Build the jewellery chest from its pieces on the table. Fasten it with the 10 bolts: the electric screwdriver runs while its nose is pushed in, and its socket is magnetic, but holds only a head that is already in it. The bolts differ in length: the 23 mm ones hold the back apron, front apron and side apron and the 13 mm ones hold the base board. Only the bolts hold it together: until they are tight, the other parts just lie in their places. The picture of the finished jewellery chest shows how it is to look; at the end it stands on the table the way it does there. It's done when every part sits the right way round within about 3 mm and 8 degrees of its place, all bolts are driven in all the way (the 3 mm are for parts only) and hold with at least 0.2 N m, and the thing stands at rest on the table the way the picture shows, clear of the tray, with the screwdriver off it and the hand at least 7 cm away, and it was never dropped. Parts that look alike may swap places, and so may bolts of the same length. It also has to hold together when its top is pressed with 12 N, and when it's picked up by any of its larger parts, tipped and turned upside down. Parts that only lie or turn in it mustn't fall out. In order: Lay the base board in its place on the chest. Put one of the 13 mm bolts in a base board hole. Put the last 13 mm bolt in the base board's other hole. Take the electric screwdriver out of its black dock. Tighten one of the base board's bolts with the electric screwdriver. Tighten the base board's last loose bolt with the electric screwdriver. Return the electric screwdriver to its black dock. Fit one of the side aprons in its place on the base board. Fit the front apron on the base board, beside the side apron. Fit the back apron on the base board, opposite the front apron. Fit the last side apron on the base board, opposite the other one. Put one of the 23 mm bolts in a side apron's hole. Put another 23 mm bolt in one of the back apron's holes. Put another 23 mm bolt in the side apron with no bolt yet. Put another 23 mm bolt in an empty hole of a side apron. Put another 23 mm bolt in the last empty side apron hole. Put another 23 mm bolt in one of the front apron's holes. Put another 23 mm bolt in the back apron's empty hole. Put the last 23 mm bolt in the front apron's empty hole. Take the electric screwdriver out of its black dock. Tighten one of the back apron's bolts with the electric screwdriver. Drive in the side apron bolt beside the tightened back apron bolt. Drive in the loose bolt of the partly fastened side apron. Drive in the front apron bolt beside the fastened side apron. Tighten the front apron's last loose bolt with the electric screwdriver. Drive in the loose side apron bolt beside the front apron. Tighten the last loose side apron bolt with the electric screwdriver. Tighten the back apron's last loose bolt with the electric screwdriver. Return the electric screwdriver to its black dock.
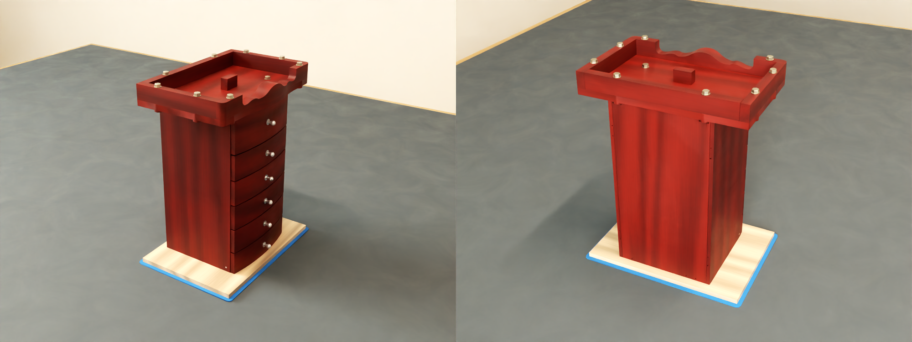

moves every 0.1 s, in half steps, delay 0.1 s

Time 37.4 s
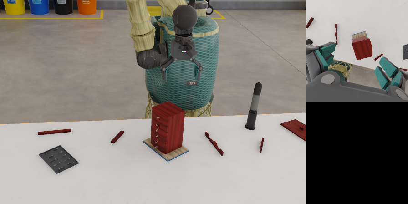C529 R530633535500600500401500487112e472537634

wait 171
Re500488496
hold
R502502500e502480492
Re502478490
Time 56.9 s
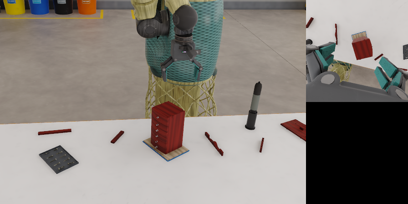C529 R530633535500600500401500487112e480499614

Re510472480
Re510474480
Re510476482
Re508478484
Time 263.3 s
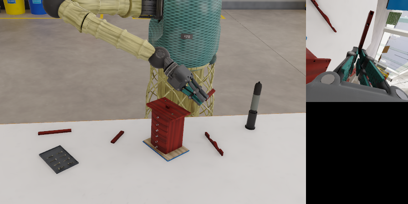C529 R549652533574551455543414473008e400583598

R417500502484504476500
R425502501486504478500
R435502501489504482500
R445502501489504486500
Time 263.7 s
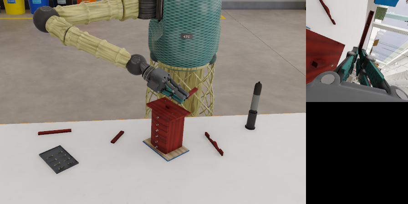C529 R531652534579532448527405482008e382605619

R451502500489504486500
R453502500491504485500
R453504500492504487500
R457506499492502489500
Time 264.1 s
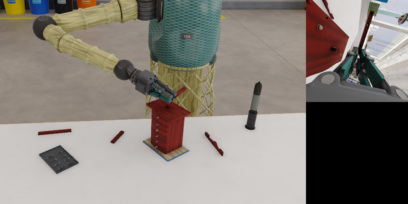C529 R519652534581520445516402488008e375619634

R459506499492502489500
R462506500492502489500
R460506501492504489500
R452514502492504489500
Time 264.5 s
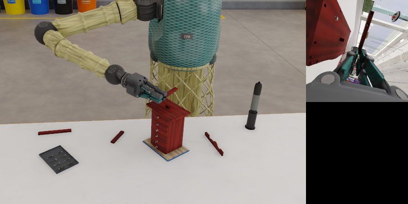C529 R510653535581511443509401493008e373629645

R443526502492502489500e493542556
R443534500492502489500
R455538500495502493500
R474538500
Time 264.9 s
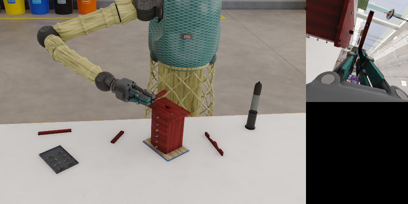C529 R498658536581502441501400499008e371637656

R490530500
R500522498
hold
hold
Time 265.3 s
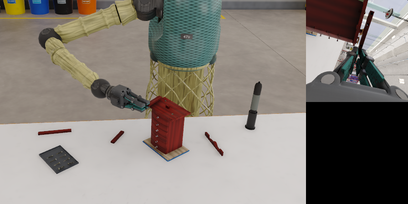C529 R495664535580500441500400500008e371641659

hold
hold
hold
hold
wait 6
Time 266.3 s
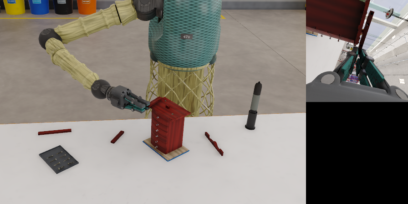C529 R495665535580500440500400499008e371641659

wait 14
R500500502
R500502502500502498500
R500504500
R502504500500502500500
R502504500
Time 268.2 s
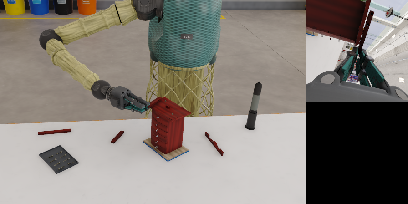C529 R494665536580500440499400499008e372642660

hold
hold
R502502502
hold
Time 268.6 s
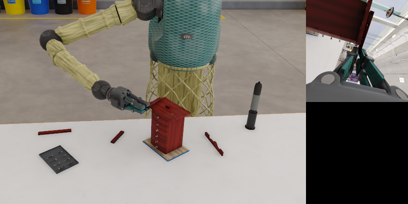C529 R495666536579500439499400499008e372643660

R502502502
hold
hold
hold
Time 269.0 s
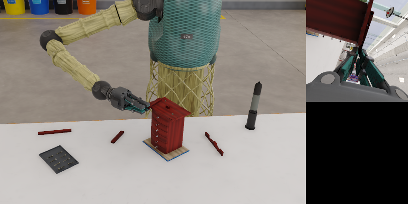C529 R495666536580500439499400499008e372643660

hold
hold
hold
R500500500500500500514
R500500500500500500511
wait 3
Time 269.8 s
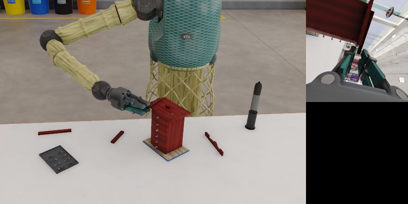C529 R495666536580500439499400499019e372643660

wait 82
R497500505
R486498513502496502500
R482496515503492504500
R488492510503486506500
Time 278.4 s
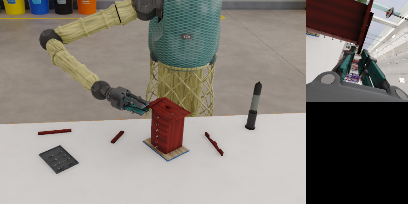C529 R493667537580500440499400499019e371641661

R497494505503484508500
R498494502505482507500
R499494504506480509509
R497492505506476511500e498458474
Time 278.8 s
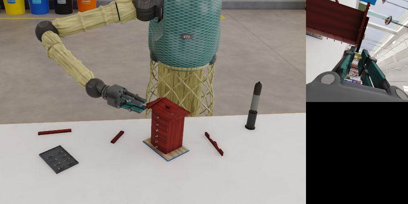C529 R492665539586505449504400496019e369629657

R499494504506472513500
R500494502505470515500
R500490502505468515500
R501494504505472515500
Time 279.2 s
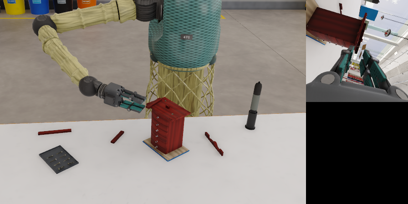C529 R491664539593515467514401494028e369621651

R501494504502474514500e510468462
R502494502502476512500e511458460
R502492500502476512500e514450453
R504492501502472514500e518446448
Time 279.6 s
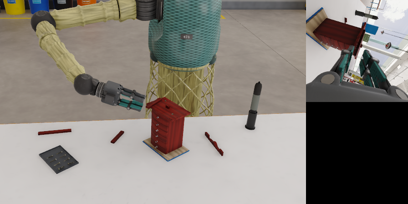C529 R490663540596525486524403496028e371614643

R500494502501470516500e519448446
R500492502499468516500e523448443
R500490502499466518500e528446440
R502484500497464519500e534434437
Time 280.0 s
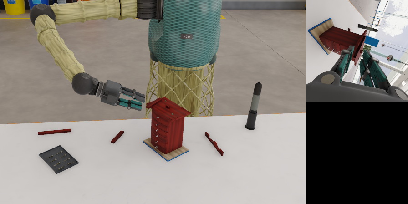C529 R490662541594535506535406501028e375603632

R505490503497464517500e541428434
R504494501495464517500e546426435
R502490500495466517500e550422439
R504486499492466515500e556416438
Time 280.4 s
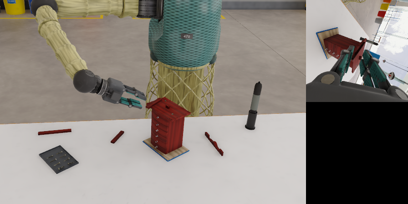C529 R490660541584546528544411514028e382589619

R505490503492464515500e563418441
R504490501491464516500e566422444
R504492499491466516500
R504490499490464514500
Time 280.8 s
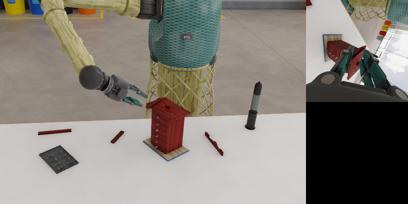C529 R490658541569557545548418530028e394572608

R504492499490464514500
R506492499488466512500
R506492499488466510500e536476474
R504492499488464510500
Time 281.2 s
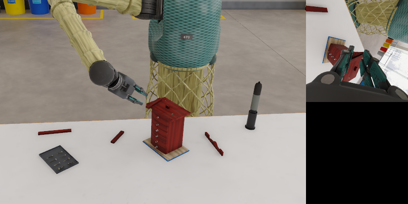C529 R490656541550567555546426549028e404564601

R504492497486464511500
R506494497485466509500e531478482
R506492499485466509500
R504494497485466507500
